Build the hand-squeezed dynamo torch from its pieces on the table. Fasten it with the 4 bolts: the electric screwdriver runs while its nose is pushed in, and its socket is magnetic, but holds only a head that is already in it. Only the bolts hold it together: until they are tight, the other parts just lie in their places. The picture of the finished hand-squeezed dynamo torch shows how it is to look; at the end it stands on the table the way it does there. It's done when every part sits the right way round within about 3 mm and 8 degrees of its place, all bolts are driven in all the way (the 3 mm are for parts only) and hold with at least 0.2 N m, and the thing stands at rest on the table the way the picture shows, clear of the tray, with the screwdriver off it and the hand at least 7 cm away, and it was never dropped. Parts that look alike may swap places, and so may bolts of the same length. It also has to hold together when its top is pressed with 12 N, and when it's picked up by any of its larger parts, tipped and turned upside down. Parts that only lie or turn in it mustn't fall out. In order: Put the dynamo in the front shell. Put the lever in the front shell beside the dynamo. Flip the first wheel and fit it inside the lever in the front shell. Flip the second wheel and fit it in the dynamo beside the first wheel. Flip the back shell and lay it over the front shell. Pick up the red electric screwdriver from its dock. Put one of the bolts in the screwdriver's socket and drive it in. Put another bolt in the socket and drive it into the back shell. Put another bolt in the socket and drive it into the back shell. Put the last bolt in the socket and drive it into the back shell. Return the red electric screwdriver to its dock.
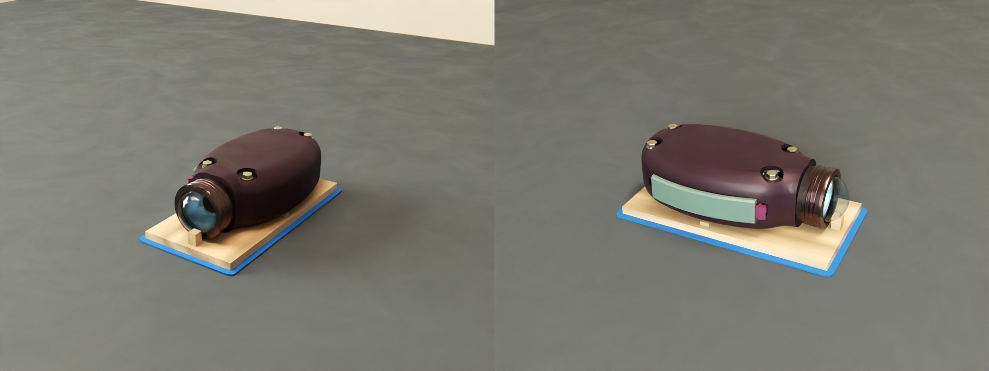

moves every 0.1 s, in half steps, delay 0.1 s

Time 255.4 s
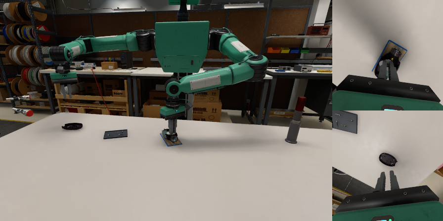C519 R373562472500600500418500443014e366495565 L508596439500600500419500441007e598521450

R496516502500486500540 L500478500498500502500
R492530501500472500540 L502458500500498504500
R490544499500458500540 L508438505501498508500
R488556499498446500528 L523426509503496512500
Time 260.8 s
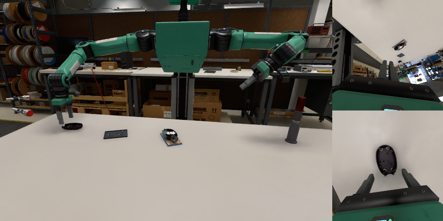C519 R365594473500600500497500400082e367504559 L588545452430571512449463422007e685492517

R510522499
R510524499
R508522499
R504520502
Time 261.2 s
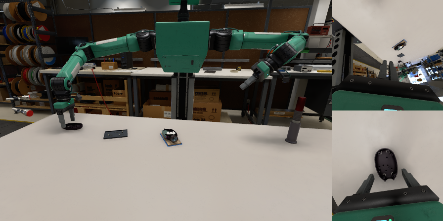C519 R367598472500600500497500400082e368506558 L588545452430571512449463422007e685492517

R502518502
R502514500
R502510500
R502506502
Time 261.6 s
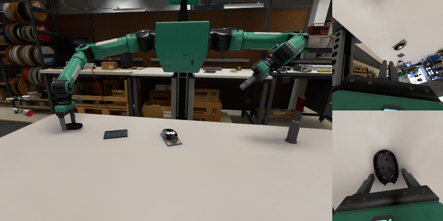C519 R368603472500600500497500400082e368508556 L588545452430571512449463422007e685492517

hold
hold
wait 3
R500498502500498500460
R500498502500498500460
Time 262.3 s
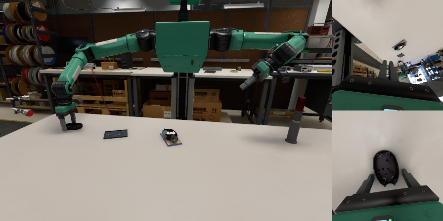C519 R368604472500600500497500400082e368508556 L588545452430571512449463422007e685492517

R500498502500500500460
R500498502500502500490
R500498502500500500490
R500498502500500500490
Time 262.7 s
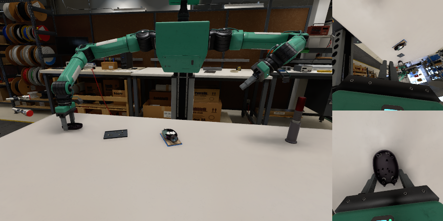C519 R368604472500600500497500400063e368508556 L588545452430571512449463422007e685492517

hold
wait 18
R502494500 L500498502500500500540
R502478500 L494496502500500500540
R504458500498498496500 L486494503500500500540
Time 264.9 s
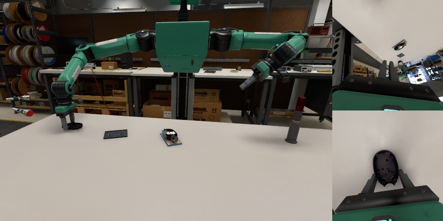C519 R368603472500600500497500400063e368508556 L588545452430571512449463422019e685492517

R508434499497496490500 L480490505500500502540
R516418499497494484500 L476486506498500504534
R534410498494490476500 L470484508498502506500
R556414496494488472500 L462482508499502510500
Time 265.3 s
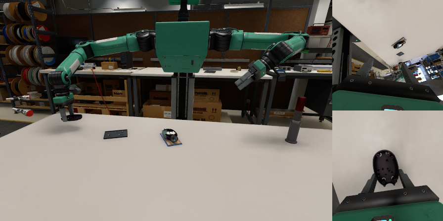C519 R370589472508600498500498400063e367503560 L583543453429570512450462422082e685492515

R578426495494486468500 L456478509499504516500
R594438496492486468500 L452474509499504520500
R608448493490488469500e498490502 L451474511499504522500
R614452489490488469500 L447472513498504524500e493506480
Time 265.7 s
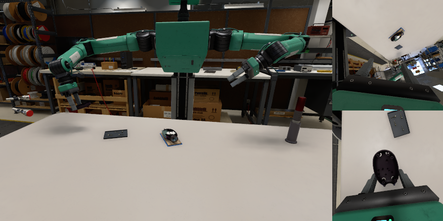C519 R387574470530595495509492401063e366500564 L573538454422561514453456424082e683494512

R610456489490488469500 L447470513498504524500
R608458493488488467500 L447466511497502522500
R608462497488490467500 L447470511497502522500
R610458497488490469500 L447468511497504522500
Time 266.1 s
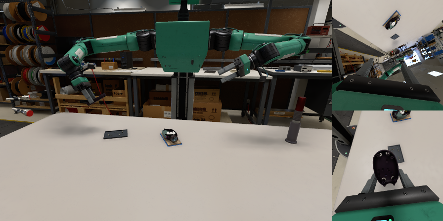C519 R410565468551585491514481403063e366498563 L562532457413547515459448426082e682496508

R612454497486490469500 L449468513498504524500
R608454495486490469500 L449470511498502524500
R606454495486490469500 L446470509497502522500
R600456494484490469500 L446472509497502522500
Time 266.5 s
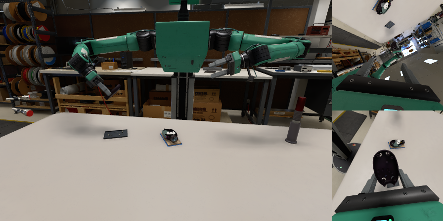C519 R433556467570571488516469406063e367500562 L550526459407532516467440427082e679501503

R600456494484492469500 L446472509498500524500
R600454496484494471500 L448472509497500522500e478528469
R604452493484494471500 L451474511497502522500
R608454493482494469500 L453478511497502520500
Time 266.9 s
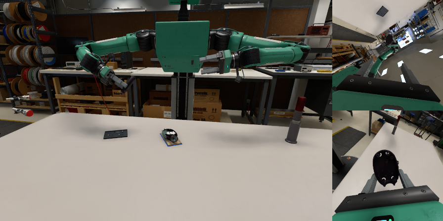C519 R455546465584553485513455412063e367505557 L539520460403517517476434429082e675507496

R606452493482494469500e513538457 L455484511497500520500
R604450493482494469500 L455484511497500518500
R604448491482496471500 L459488511499500514500
R606448489482498471500 L462490508499500510500e474522476
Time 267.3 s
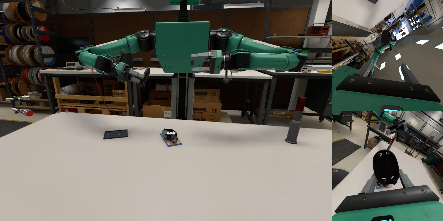C519 R477537463594531484505442419063e370513549 L529517462402504517485430430082e669516491

R604450489482498471500 L469494510
R596454492482498473500 L472496508
R590460496485500477500 L473498510500500502500
R576464499489500483500 L476498508
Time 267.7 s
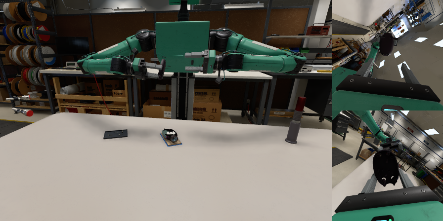C519 R498527461598510483494432427063e377525537 L522516464402501517487429431082e664519486

R562470500493500486500e529524456 L480500507
R548476501496500492500 L484500505
R536484502 L486498503
R524488502 L490498501
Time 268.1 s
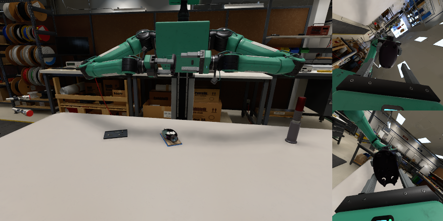C519 R511521461599501483488429430063e384531528 L518516465402500518488429430082e661521483

hold
hold
hold
R500498502
hold
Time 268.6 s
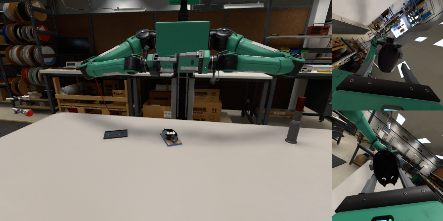C519 R513520461599501483488429430063e385530525 L517516464402500517488429430082e660521482

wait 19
L494498504
L488496505
L484496505502500500500
L484498505
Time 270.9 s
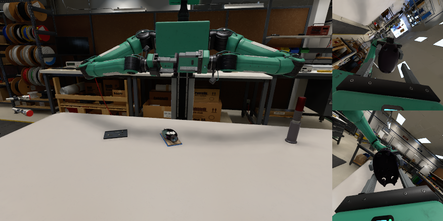C519 R513520461599501483488429430063e385530525 L516516464402500517488429431082e659521481

L486498505
L488498505
L490498505
L492498504
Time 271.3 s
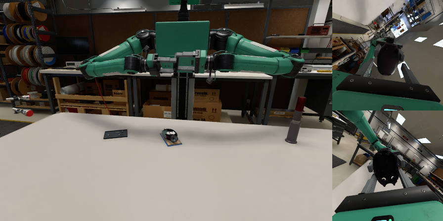C519 R513520461599501483488429430063e385530525 L513516465402500517488430430082e657521478

L496498502
L498498502
hold
hold
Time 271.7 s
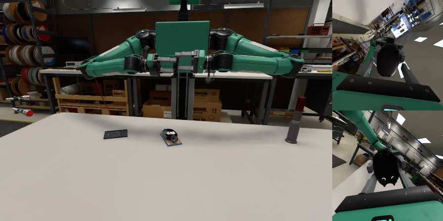C519 R513520461599501483488429430063e385530525 L512516465402500517488430430082e656521477

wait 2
L500498502500500500460
L500498502500500500460
L500498502500500500460
L500498502500500500490
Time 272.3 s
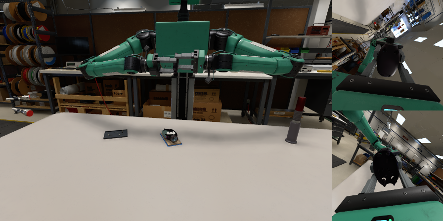C519 R513520461599501483488429430063e385530525 L512516465402500517488430430064e656521477

L500498502500500500490
L500498502500500500490
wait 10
R500498502498500500515
hold
hold
hold
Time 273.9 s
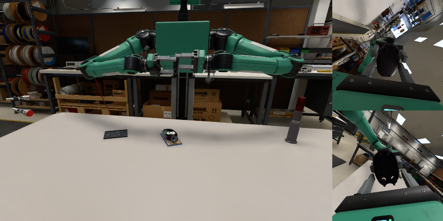C519 R513520460598501483488429431078e385531525 L512516465402500517488430430064e656521477

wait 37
R486500507 L512500499
R469502510500500502500 L528502496498500498500
R449506511503500512500 L535520490495500486500
R435510514506500526500 L535546480488502473500
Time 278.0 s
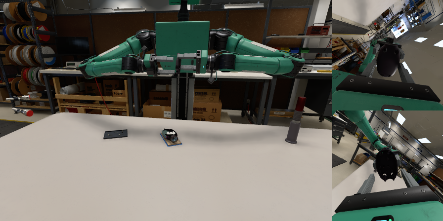C519 R508521461598502483489429430078e383530528 L515517464402501517487430430064e658521479

R417516517507500540500 L514574473483504457500
R403522522509500554500 L490594471478504443500e468418440
R395528523510500559500 L472604472476504435500
R395534525510500561500 L468606476476504433500
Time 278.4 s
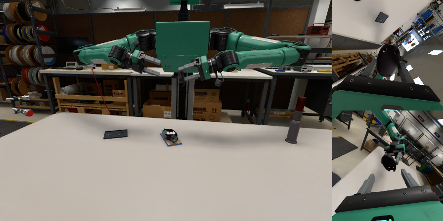C519 R490525465592534483511433426078e373512537 L516534458408536517461430440064e658508474

R400542530512498561500 L469602478476506433500
R400544534512500561500 L471600478476508433500
R398546535512500561500 L472600474476510433500e357434423
R398544531510498561500e495472512 L474596472478510433500
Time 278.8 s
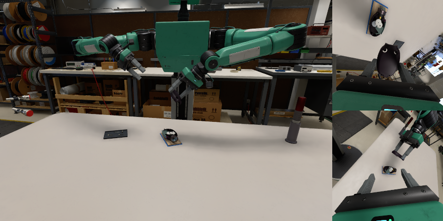C519 R468534471569571487537450422078e368499546 L510556453437576512428448454064e637489456

R398540529510498561500 L478596473480512435500e338466448
R398540529512500559500e498496502 L481596479484512439500
R405528524510500556500 L487580485487512447500e354494479
R417526521509498550500 L497576492489510453500
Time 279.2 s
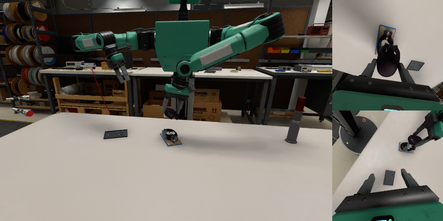C519 R446543477533594494553476419078e367493550 L505577447478598504408481466064e605482445

R429516517507498542500 L502558494492506466500
R443514514506498534500 L502552502497504482500
R457510511506500526500 L502540502499502492500
R469506510503500516500 L502528502
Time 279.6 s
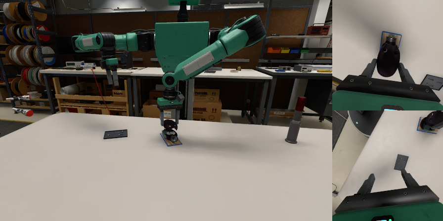C519 R432546479508600498557494418078e367493551 L504588446499600500404499471064e585485444

R482504507501500508500 L502516502
hold
R502498502
hold
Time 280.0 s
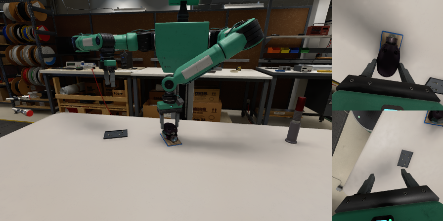C519 R427547481500600499557499418078e367493552 L504592446500600500404500471064e583488444

hold
hold
hold
hold
hold
R502498502
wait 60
L502500502
L502504500
L502506500
L502508500
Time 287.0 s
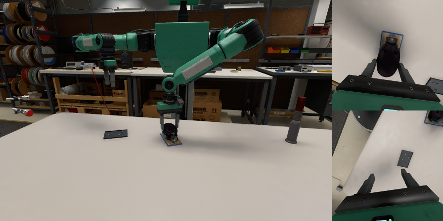C519 R427547481500600499557499418078e367493552 L505593445500600500404500471064e583488444

L502506500
hold
L504500502
hold
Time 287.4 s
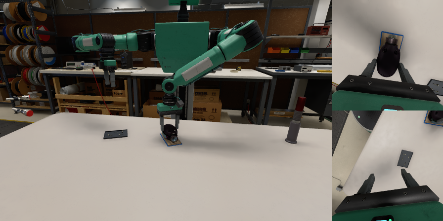C519 R427547481500600499557499418078e367493552 L505594445500600500404500471064e583489444

L504502502
L502500500
L502500500
hold
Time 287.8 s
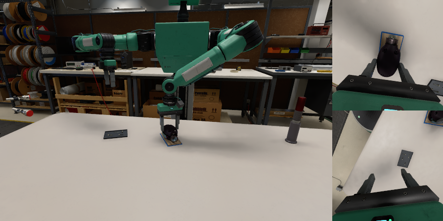C519 R427547481500600499557499418078e367493552 L505595445500600500404500471064e583489444

L500500502
hold
hold
L504500502
hold
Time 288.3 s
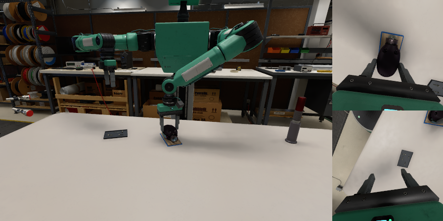C519 R427547481500600499557499418078e367493552 L505595445500600500404500471064e583490444

hold
hold
hold
hold
L502502502
L502498502500500500500
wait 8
L504500502
hold
L504500504
hold
L504502504
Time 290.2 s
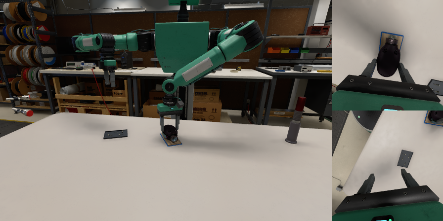C519 R427547481500600499557499418078e367493552 L505595445500600500404500472064e583489444

L502502504
L502500504
L500500504
L500500502
hold
L502500500
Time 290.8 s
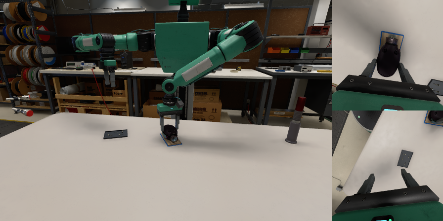C519 R427547481500600499557499418078e367493552 L505595445500600500404500471064e583490444

L502500500
L504500500
hold
L504500500
L504502502
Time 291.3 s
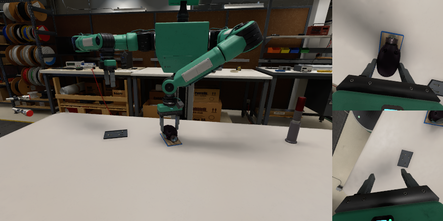C519 R427547481500600499557499418078e367493552 L505595445500600500404500471064e583490444

hold
hold
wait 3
Le532562502
hold
